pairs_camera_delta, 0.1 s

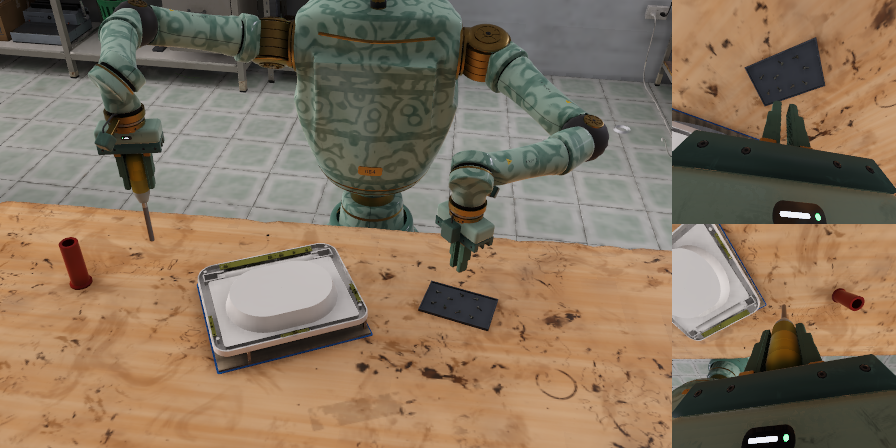R -372 -80 1189, -1 80 60, -100 5 -7, 33. L 243 77 1245, 0 80 60, 54 50 -67, 9. Base. Camera 937, 0 -80 -60

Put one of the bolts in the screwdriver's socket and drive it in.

R: position x=+48 y=+5 z=-7 rotation rx=+0.1 ry=-0.3 rz=-0.2 grip=-33 | L: position x=+2 y=+8 z=-6 rotation rx=+0.0 ry=-11.2 rz=-8.4 grip=+1 | base forward=+0 left=+0 turn_left=+0.0
